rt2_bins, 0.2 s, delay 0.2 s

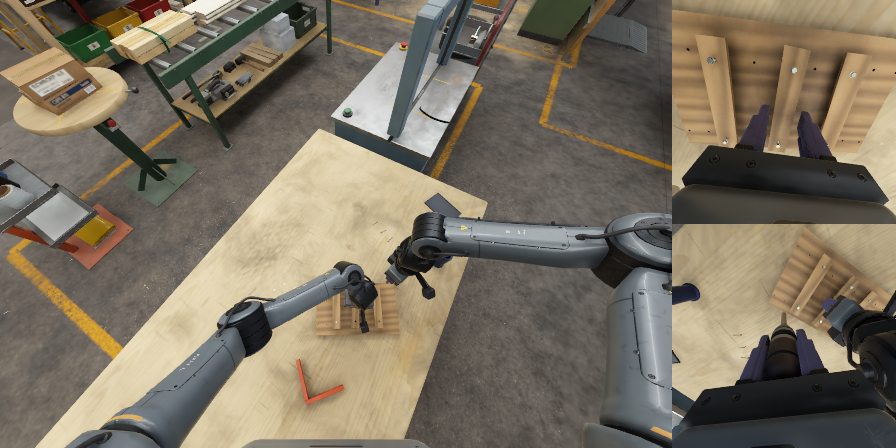R 389 -188 219, 1 1 -100, -66 75 0, 35. L 322 -75 43, -1 2 -100, 7 100 2, 42. Base. Head 0 64. Camera 222 0 931, 44 0 -90, 0 -100 0

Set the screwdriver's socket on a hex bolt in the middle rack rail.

0 128 128 128 128 128 128 186 128 128 126 128 128 128 142 128 128 128 128 128
